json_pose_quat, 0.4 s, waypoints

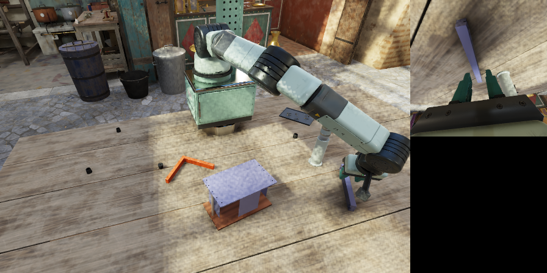R 495 275 61, -43 27 -86, -53 -85 0, 33. Camera 873 -291 618, -77 20 -60, 27 96 -3
{"arm": {"position": [0.495, 0.275, 0.061], "rotation": [0.072, -0.926, 0.269, 0.255], "gripper": 0.033}}

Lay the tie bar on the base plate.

{"arm": {"position": [0.497, 0.282, 0.025], "rotation": [0.081, -0.917, 0.265, 0.287]}}
